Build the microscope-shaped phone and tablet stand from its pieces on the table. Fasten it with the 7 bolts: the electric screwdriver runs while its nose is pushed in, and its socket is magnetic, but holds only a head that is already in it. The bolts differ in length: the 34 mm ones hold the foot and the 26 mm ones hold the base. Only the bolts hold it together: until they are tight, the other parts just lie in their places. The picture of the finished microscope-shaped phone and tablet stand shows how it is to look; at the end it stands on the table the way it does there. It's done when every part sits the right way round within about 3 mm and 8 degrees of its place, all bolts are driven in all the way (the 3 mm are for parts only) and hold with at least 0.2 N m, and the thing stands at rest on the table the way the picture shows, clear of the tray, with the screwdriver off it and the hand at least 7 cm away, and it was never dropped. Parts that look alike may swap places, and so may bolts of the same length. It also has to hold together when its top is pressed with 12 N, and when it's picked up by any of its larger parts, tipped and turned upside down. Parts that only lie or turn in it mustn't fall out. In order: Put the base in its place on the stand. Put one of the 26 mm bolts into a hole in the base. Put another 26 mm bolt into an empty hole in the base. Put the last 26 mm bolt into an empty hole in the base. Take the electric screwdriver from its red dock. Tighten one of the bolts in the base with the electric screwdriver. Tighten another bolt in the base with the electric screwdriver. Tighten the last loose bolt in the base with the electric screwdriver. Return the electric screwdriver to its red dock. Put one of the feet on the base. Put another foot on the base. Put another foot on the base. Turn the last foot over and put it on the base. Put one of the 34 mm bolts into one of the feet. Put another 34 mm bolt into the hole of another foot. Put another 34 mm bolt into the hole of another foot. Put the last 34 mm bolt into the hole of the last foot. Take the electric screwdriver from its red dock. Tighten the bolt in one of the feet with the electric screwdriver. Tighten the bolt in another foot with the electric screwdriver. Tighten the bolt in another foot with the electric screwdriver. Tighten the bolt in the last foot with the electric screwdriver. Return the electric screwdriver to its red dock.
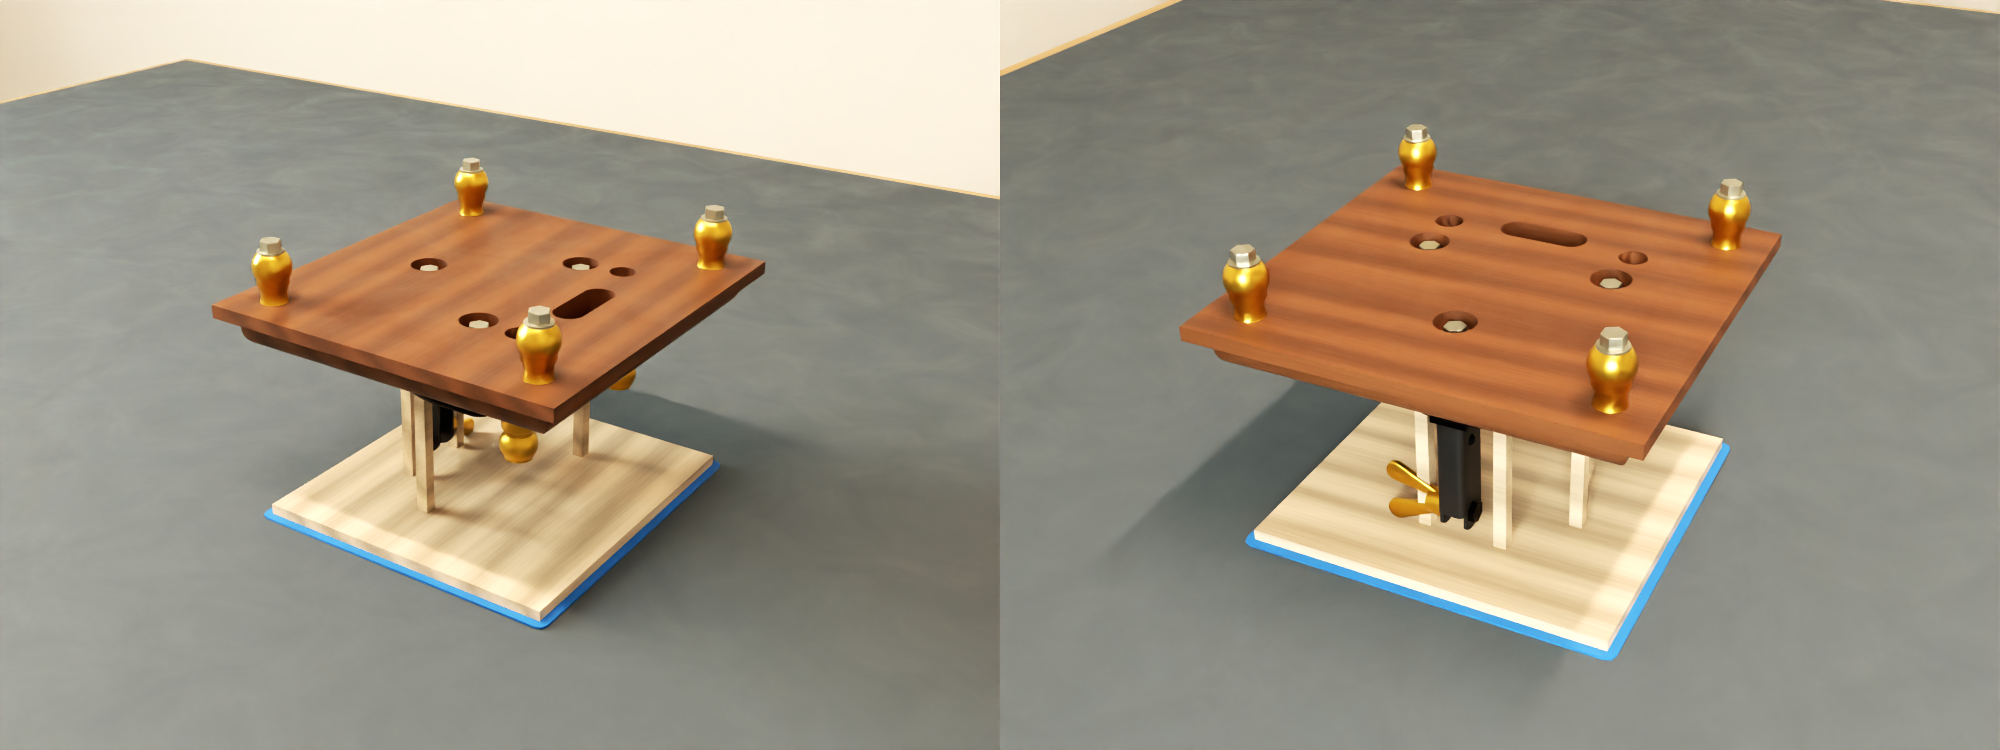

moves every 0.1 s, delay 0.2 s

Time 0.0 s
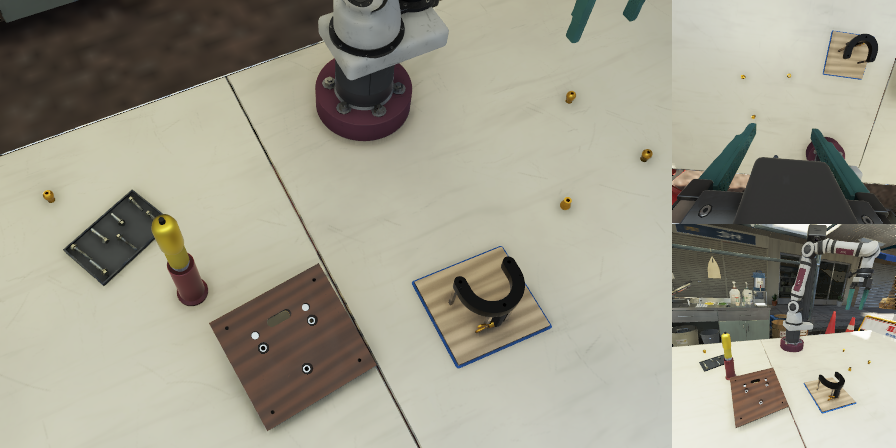C560 R589670429496600504408498460080

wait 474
R498500500
R492502501
R486504498500501500500
R481508490500503500500
R477511480500505501462
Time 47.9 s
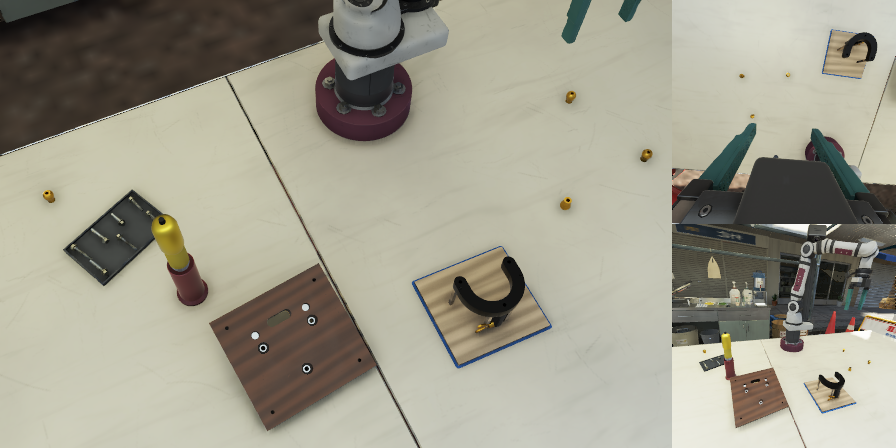C560 R587671429496600504408498460080

R473516470500509501500
R470518463500513501500
R469518458500516502500
R469518457500517502500
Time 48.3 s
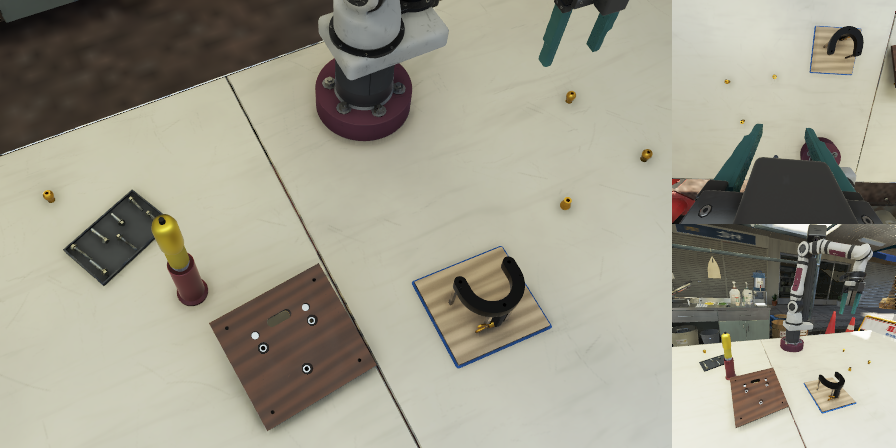C560 R577676419497600505405499469054

R469519458499518502500
R468519460499518502500
R467519463499518503500
R466519465499518503500
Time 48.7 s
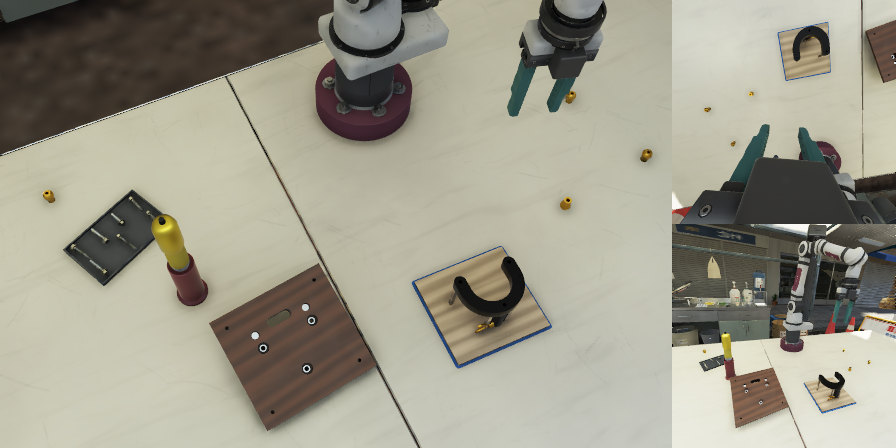C560 R564684402497600507400497493042

R464521467499518502500
R462521468499517502500
R460520471499517502500
R458518472499518503500
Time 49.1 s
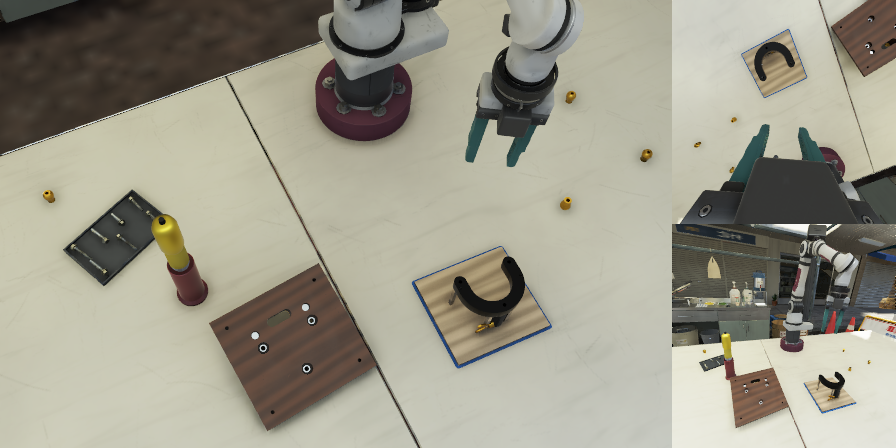C560 R550692388497600509402495518042

R455519472499518503500
R453519473500518502500
R453521475500518502500
R455521477499517503500
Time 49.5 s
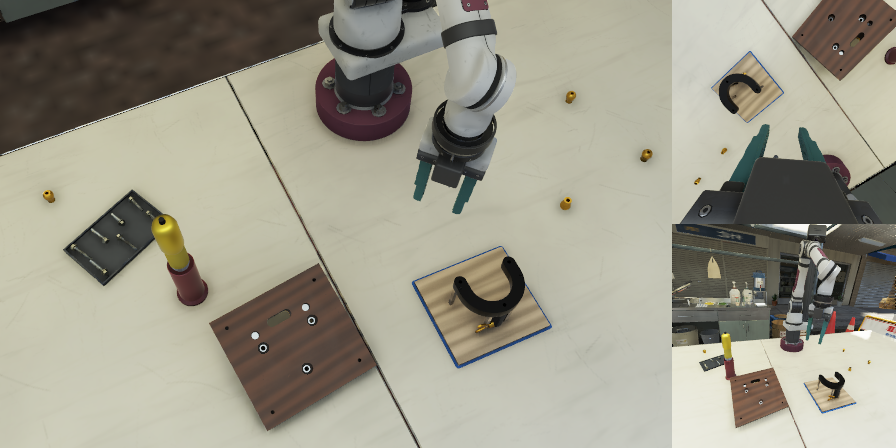C560 R532700377497599510409493542042

R454522479499517503500
R452522481499518502500
R451522484499518502500
R450522486499518503500
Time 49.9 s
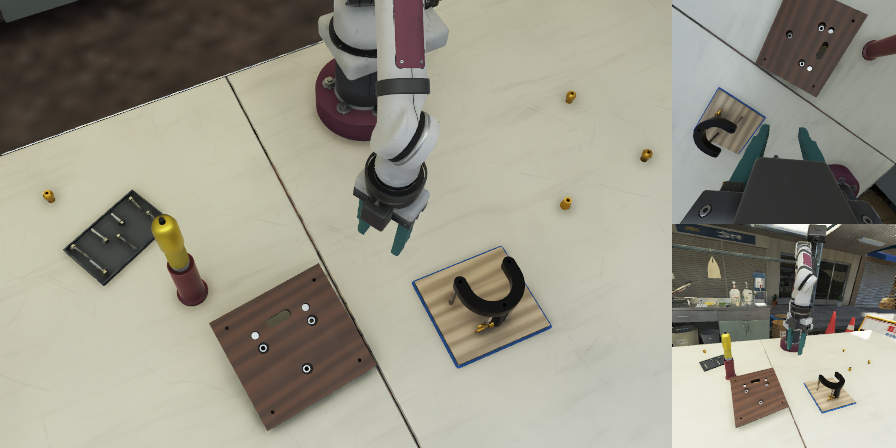C560 R513709368498599512422491562042

R451524487500517503500
R453524487500516502500
R456524487500513502500
R462522487499510502500
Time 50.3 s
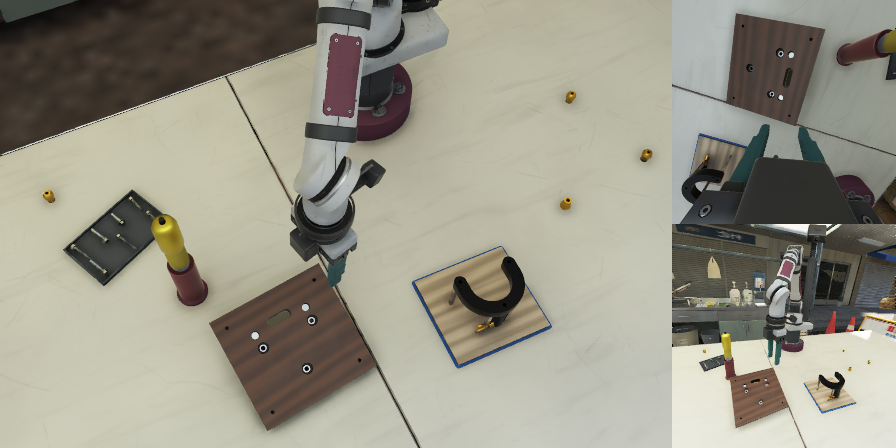C560 R492718362499599513440489579042

R473520487499506502500
R482517489
R490515494
R495513498
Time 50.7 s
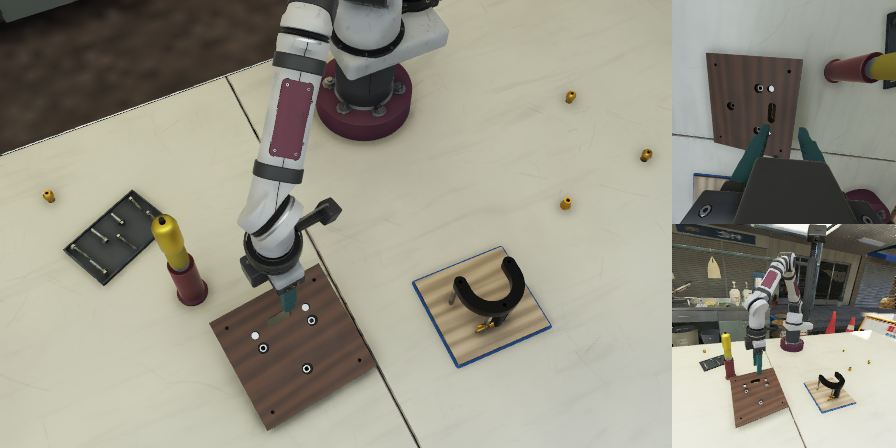C560 R479727357499599513451488586042

hold
hold
R500500499
hold
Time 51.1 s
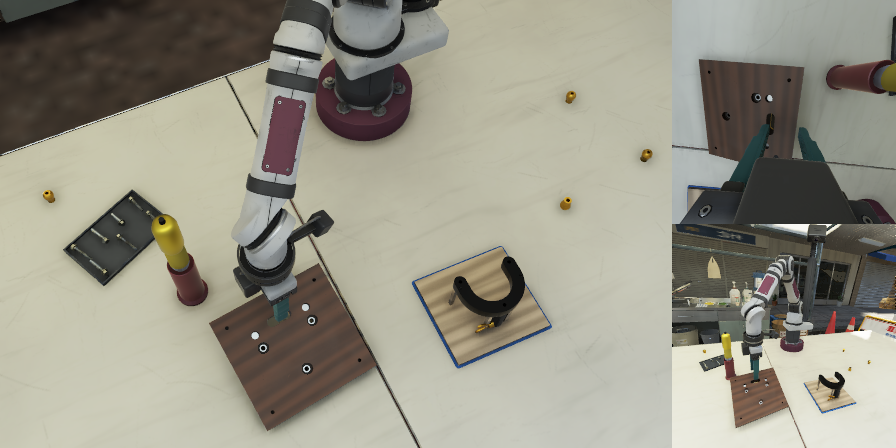C560 R477731357499599513451488586042

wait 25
R500502500
R499504501
R498506501
R499506501
R500505501
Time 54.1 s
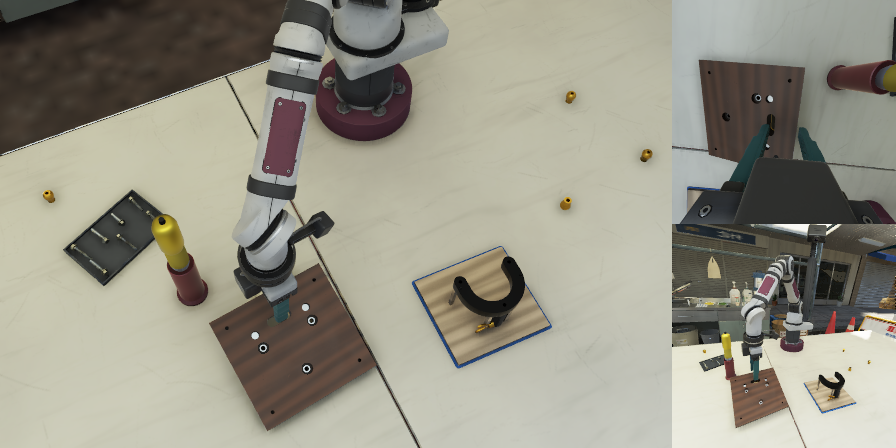C560 R477732357499599513451488586042

R500504501
R499504501
R499504501
R499503501
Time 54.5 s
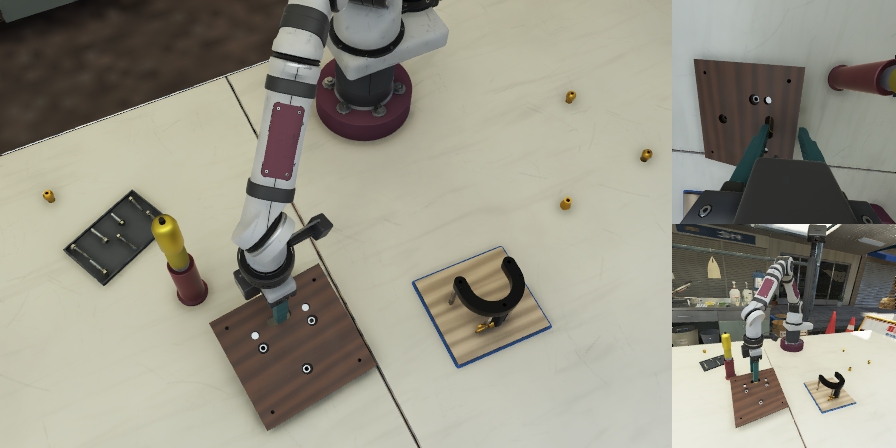C560 R476734357499599512451488586042

R499502502
R500500502501500501500
R500499502503500502500
R500499501506500504500
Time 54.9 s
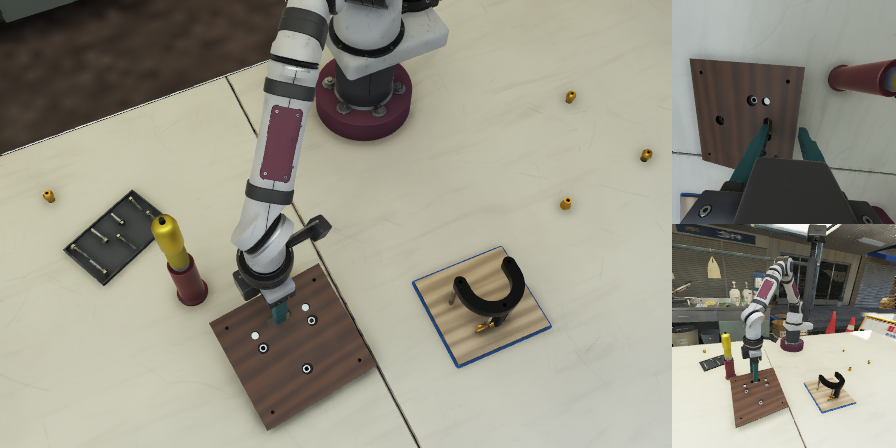C560 R476735357499599513451488586042

R499499501508500505500
R500499500509500505500
R500499500509500505500
R500500500508500505500
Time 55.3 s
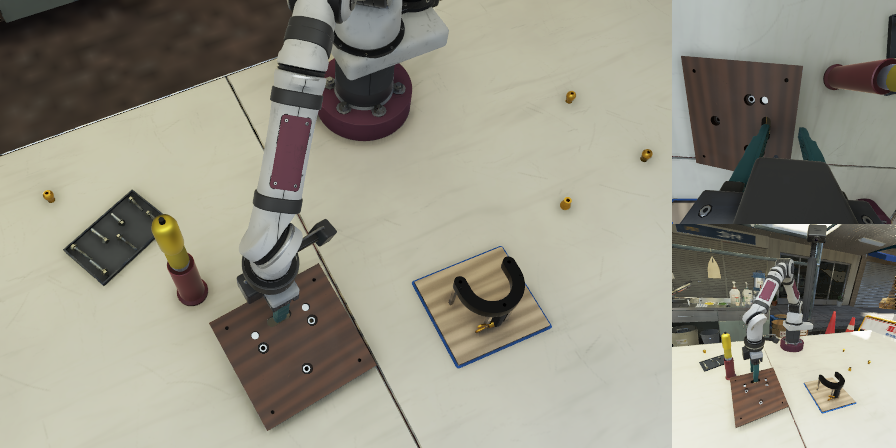C560 R476735358494598520451480585043

R499502500505500504500
R499503501503500503500
R499505501
R500505501
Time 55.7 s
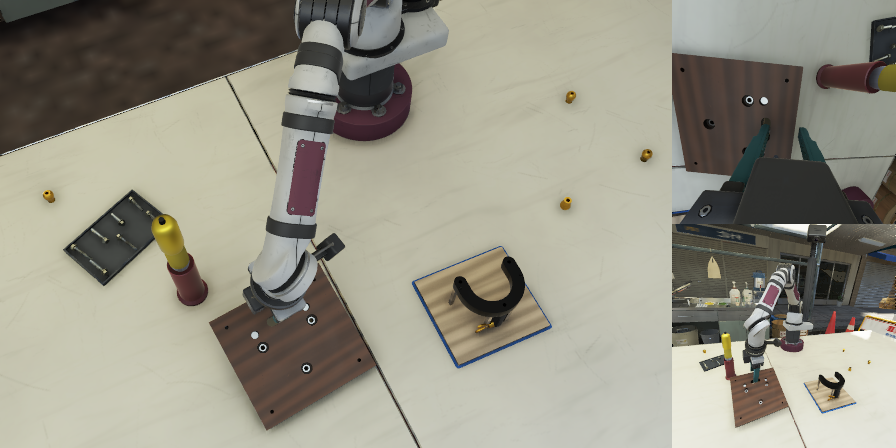C560 R476735358488595530453468582042

R500505501
R500504501
hold
hold
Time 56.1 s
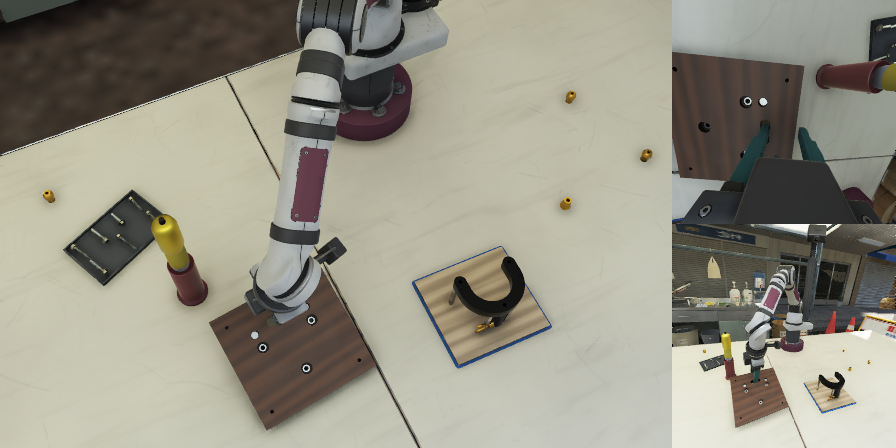C560 R475737359486594531454466582042

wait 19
R500501499500500500496
R501501498
R502501498500500500460
R501500499500501500462
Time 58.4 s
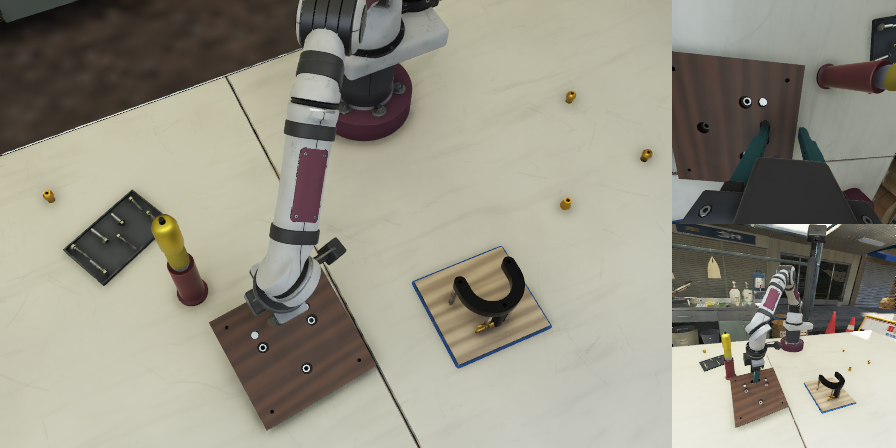C560 R475737359486594531454466582042

hold
hold
hold
R500498499500500500500
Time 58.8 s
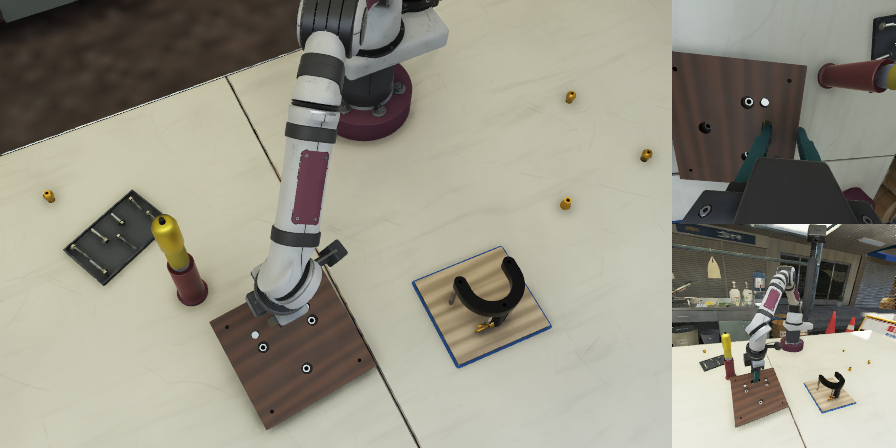C560 R476737358487594531454466582036

R499494499
R499489499
R498485499
R499481499
R500484499
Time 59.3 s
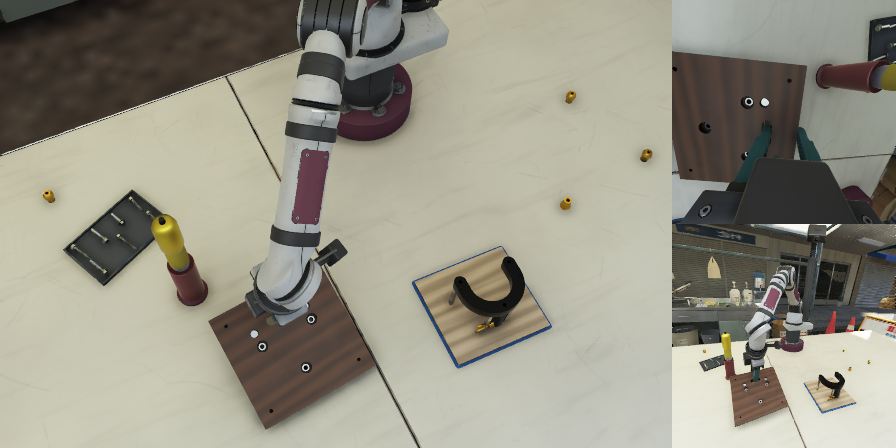C560 R476736358486594532454465582036

hold
hold
R500499499499500499500
hold
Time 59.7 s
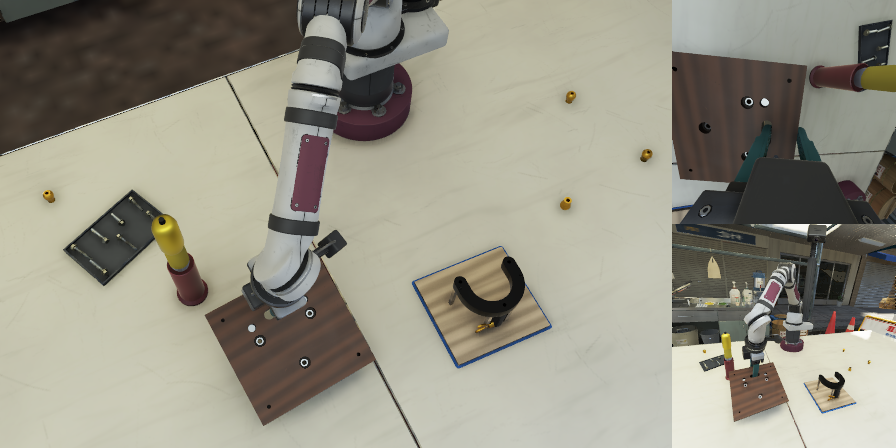C560 R475730358486594532454465582036

hold
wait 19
R501498500
R503492499498500499500
R506485499
